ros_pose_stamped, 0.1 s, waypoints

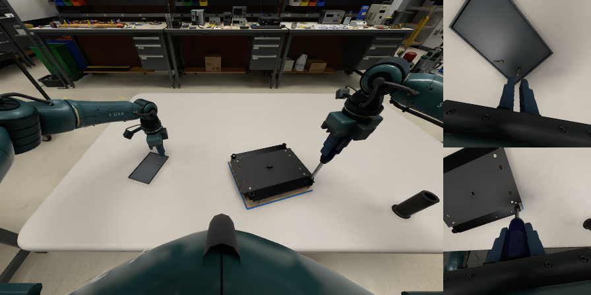R 428 -319 963, 0 0 -100, 17 -99 0, 29. L 574 257 800, 0 0 -100, 96 27 0, 10. Base. Head 0 45. Camera 110 1 1291, 71 0 -71, 0 -100 0
right_pose: {position: {x: 0.4276, y: -0.3189, z: 0.9629}, orientation: {x: -0.997, y: -0.083, z: 0.001, w: 0.001}}
right_gripper: {position: 0.0286}
left_pose: {position: {x: 0.5739, y: 0.2570, z: 0.7999}, orientation: {x: 0.605, y: 0.797, z: -0.001, w: 0.001}}
left_gripper: {position: 0.0103}
base: {forward: 0.0000, left: 0.0000, turn_left: 0.000}
head: {pan: 0.000, tilt: 0.786}

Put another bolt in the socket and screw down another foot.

right_pose: {position: {x: 0.4276, y: -0.3189, z: 0.9589}, orientation: {x: -0.997, y: -0.083, z: 0.000, w: -0.001}}
right_gripper: {position: 0.0002}
left_pose: {position: {x: 0.5734, y: 0.2568, z: 0.7992}, orientation: {x: 0.606, y: 0.795, z: -0.002, w: 0.001}}
base: {forward: 0.0000, left: -0.0008, turn_left: 0.001}
head: {pan: 0.002, tilt: 0.786}
